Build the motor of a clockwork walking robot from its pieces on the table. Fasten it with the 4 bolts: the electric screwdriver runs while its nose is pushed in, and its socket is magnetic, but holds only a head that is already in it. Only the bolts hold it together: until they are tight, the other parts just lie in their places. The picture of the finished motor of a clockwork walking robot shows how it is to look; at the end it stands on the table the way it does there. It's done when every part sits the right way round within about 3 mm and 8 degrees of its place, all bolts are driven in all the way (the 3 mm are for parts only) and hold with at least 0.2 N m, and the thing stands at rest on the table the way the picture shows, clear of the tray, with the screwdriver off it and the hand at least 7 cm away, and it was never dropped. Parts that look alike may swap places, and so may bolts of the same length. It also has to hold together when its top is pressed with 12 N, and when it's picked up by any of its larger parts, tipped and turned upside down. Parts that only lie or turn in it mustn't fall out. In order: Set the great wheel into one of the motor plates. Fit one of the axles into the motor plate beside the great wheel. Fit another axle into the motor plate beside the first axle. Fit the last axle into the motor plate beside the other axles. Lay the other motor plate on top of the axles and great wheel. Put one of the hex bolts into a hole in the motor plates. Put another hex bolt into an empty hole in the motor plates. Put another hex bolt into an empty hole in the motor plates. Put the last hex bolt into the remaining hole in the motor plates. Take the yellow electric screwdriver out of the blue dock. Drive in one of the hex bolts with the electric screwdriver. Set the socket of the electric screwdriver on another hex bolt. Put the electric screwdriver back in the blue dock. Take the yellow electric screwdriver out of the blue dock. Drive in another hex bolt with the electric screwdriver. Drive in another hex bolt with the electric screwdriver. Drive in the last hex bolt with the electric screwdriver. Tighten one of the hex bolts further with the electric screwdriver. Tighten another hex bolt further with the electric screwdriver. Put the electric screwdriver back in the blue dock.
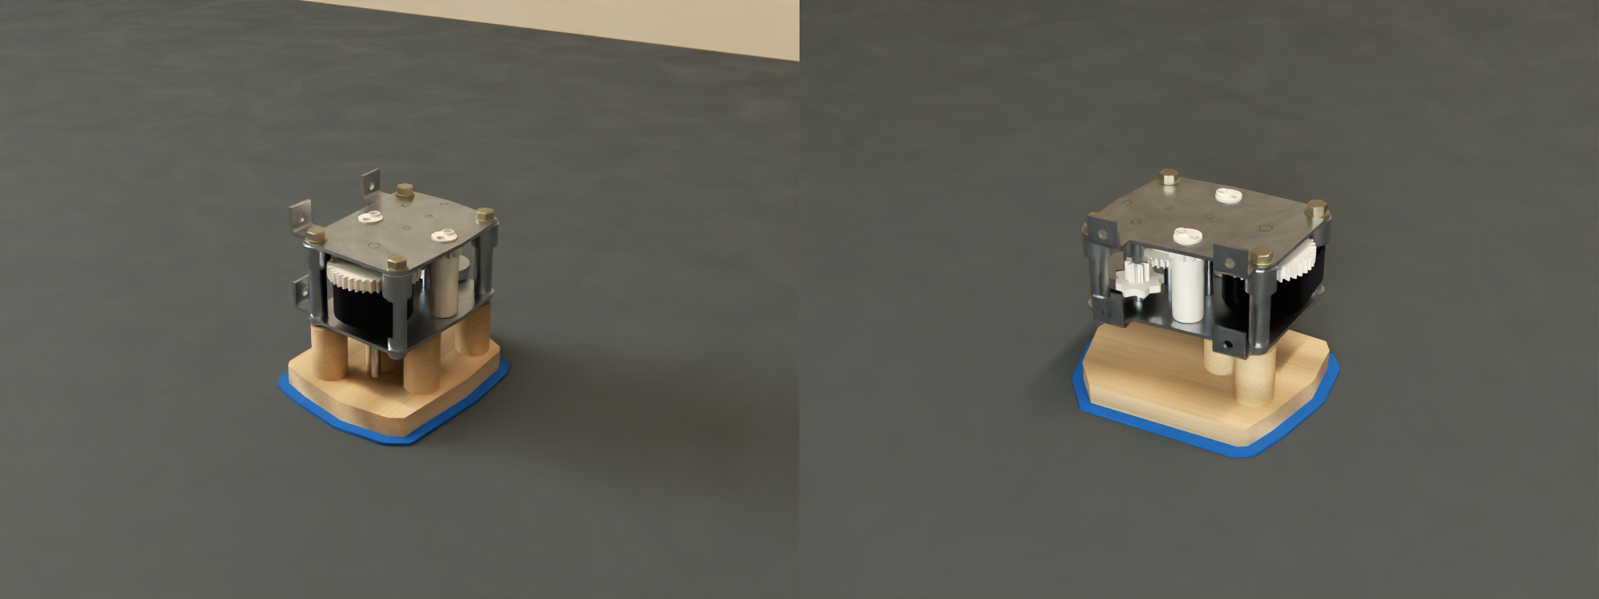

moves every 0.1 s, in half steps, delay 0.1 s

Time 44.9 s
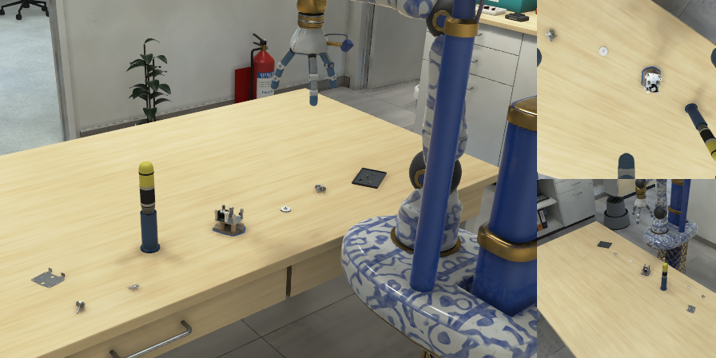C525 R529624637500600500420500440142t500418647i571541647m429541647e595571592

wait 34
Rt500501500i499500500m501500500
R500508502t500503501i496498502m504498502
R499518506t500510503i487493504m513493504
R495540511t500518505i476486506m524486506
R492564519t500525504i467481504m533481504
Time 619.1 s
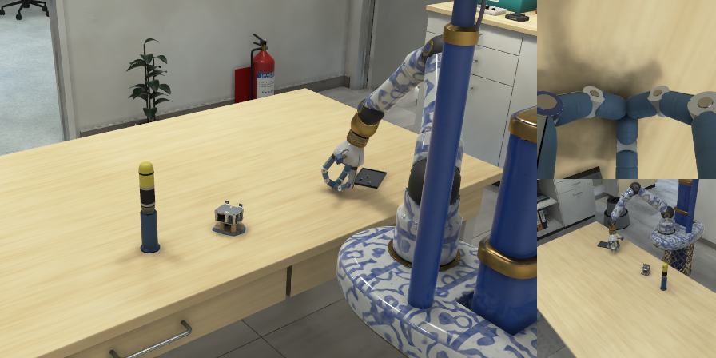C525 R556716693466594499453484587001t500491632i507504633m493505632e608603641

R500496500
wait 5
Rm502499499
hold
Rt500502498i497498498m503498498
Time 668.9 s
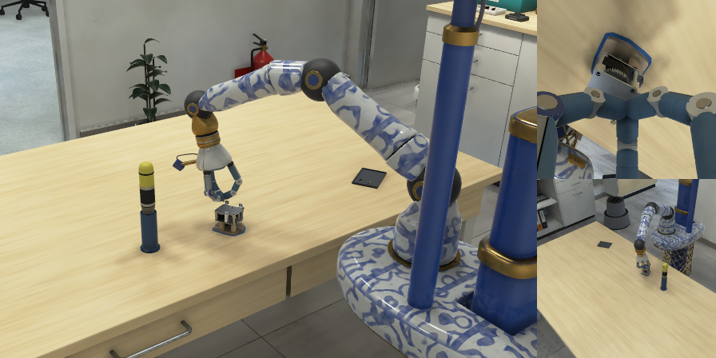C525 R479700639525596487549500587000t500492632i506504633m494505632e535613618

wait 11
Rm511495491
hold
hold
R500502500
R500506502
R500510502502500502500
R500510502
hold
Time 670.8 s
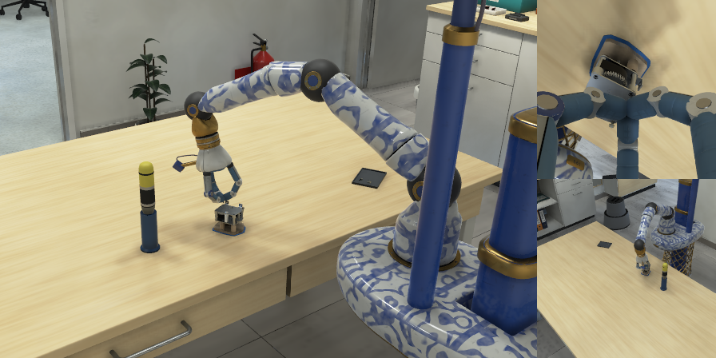C525 R479702639524596487549499587000t500492632i506504633m494505632e535613618

hold
Rm511494492
Ri488494490
hold
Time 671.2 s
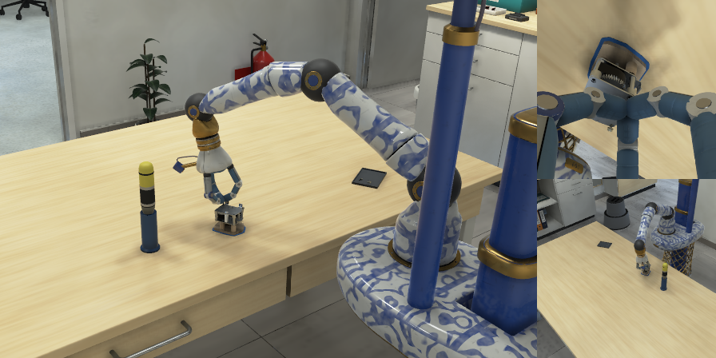C525 R479702639524596487549499587000t500492632i506504633m494505632e535613618

hold
hold
R500500500
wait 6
Rm510494492
hold
hold
hold
R500502500t500509492
R500504500
R500506500
hold
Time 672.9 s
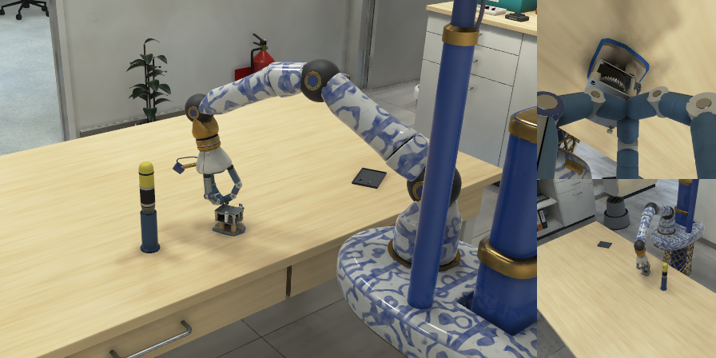C525 R479703639524596487549499587000t500492632i506504633m494505632e535614618

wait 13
Ri488495490
hold
hold
hold
hold
hold
Rt500507494i490496492m507495494
R500502500t500505495i493497494m505496496
R500504500t500504496i494498495m504497497
R498504500t500503497i495499496m503498498
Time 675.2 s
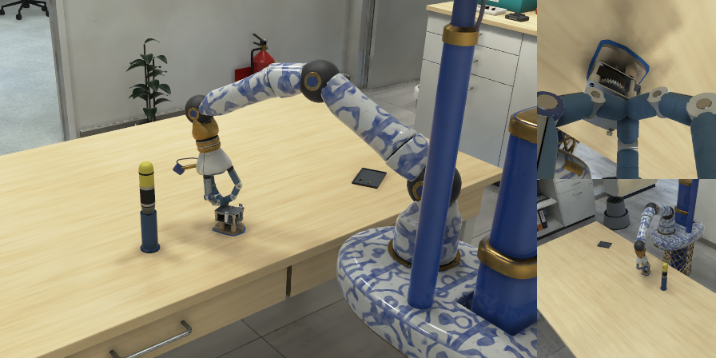C525 R479704639524596487549499587000t500492632i506504633m494505632e535614618

Rt500503498i496499497m502498499
R500502500t500502498i497499497
R500502500t500502499i497499498m502498499
Rt500501499i498499498
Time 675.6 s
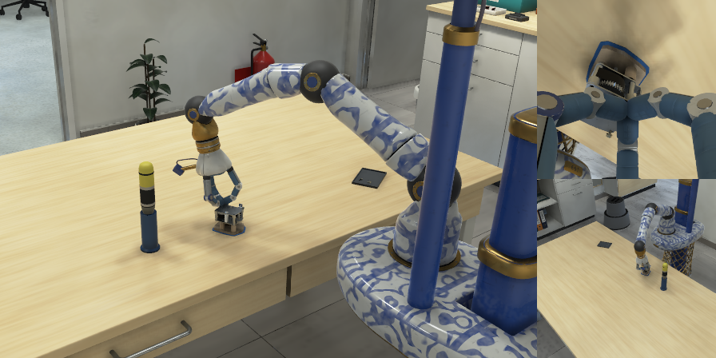C525 R479704639524596487549499587000t500492631i506505633m493505632e535614619

Rm501499499
hold
Rt500501500m501499500
hold
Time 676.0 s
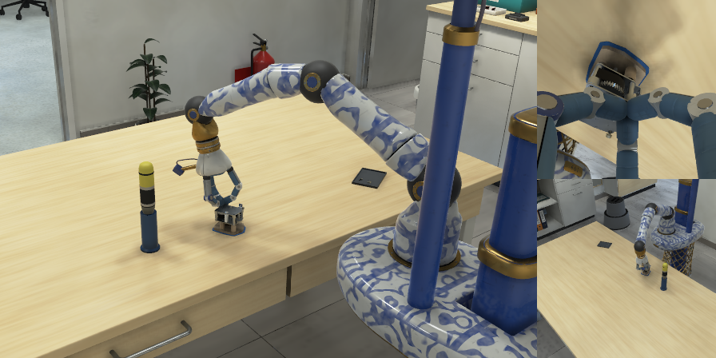C525 R479704639524596487549499587000t500492631i506505632m493505632e535614619

hold
hold
Ri499499499
hold
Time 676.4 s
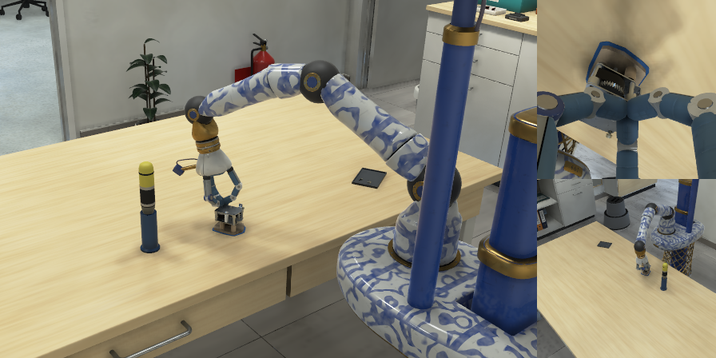C525 R479704639524596487549499587000t500492632i506505632m493505632e535614619

hold
hold
hold
hold
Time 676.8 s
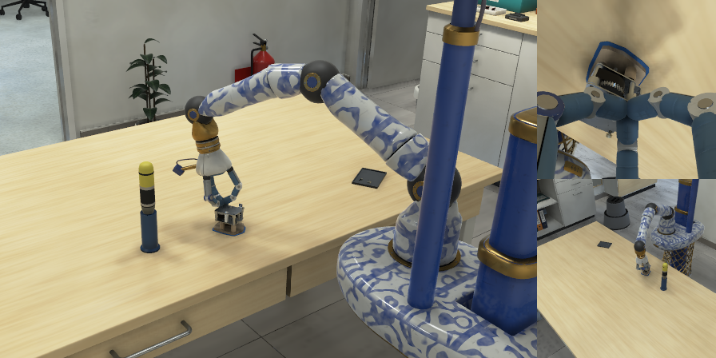C525 R479704639524596487549499587000t500492632i506505633m493505632e535614619

hold
hold
hold
hold
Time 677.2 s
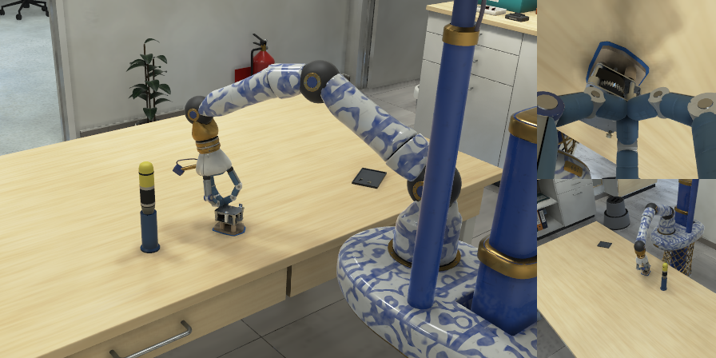C525 R479704639524596487549499587000t500492632i506505633m493505632e535614619

hold
hold
hold
Rt500502498i496498497m504498498
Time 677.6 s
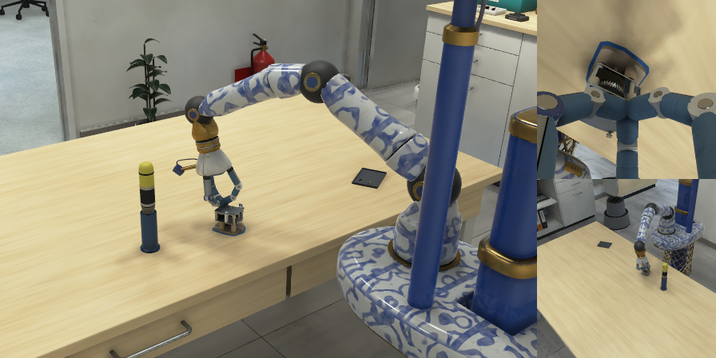C525 R479704639524596487549499587000t500492632i506505633m493505632e535614619

R500500500
R500498500t500501499i498498498m502499499
Rt500501500i499500500m501500500
Rt500499500i501500500m499500500
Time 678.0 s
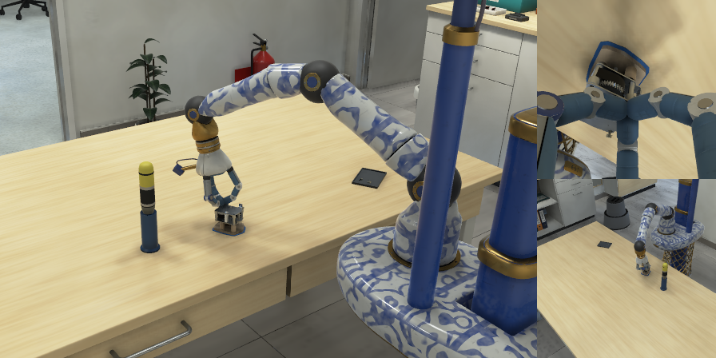C525 R479704639524596487549499587000t500492631i506505633m493505632e535614619

Rt500498500i502501500m498501500
hold
Ri502501500
Rt500496501i504502500m496502500
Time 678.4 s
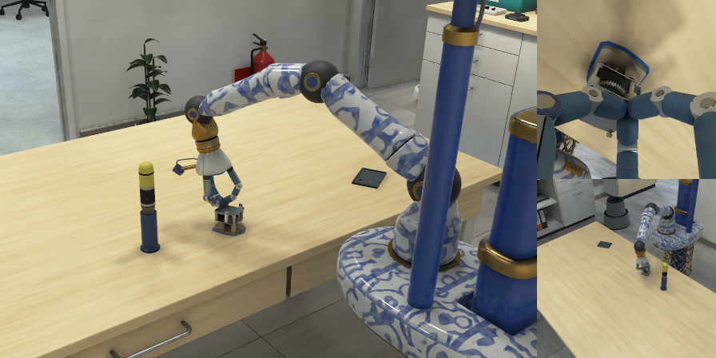C525 R479704639524596487549499587003t500491632i508506633m492506632e535614618

Rt500496501
hold
hold
R500498500t500496500i504502500m496501501
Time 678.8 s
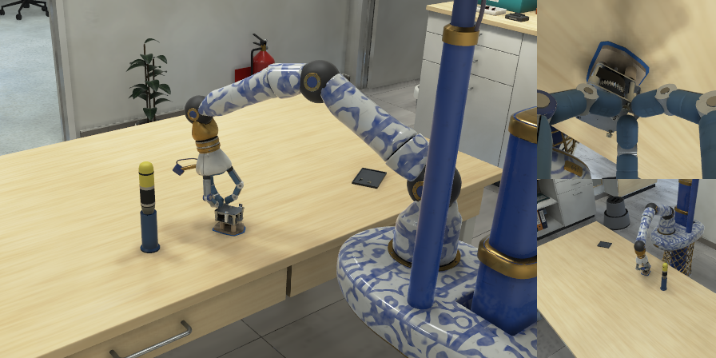C525 R479704639524596487549499587011t500487632i511507633m488507632e535614618

Rt500496500
R500498500i503501500
Rm499501500
hold
R500498500
